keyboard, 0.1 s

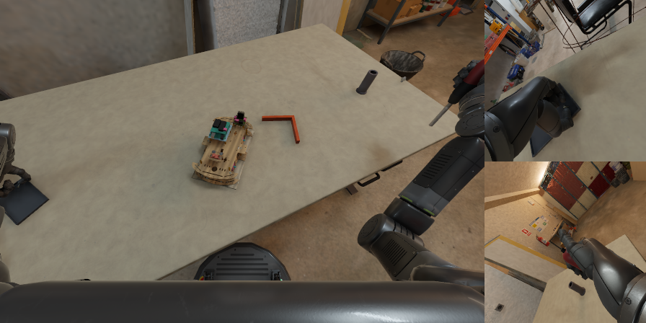R 557 282 473, -24 0 97, 97 0 24, 0, tips 66 95 79, 21 45 86, 5 39 80, -11 38 77, -31 58 81. L -738 581 258, 0 100 0, 73 0 68, 6, tips 18 -32 107, 18 -62 108, 6 -43 74, -10 -40 66, -22 -39 59. Base. Head 0 55. Camera 583, 0 85 52, 100 0 0

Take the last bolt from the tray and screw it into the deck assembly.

L> f1 w1
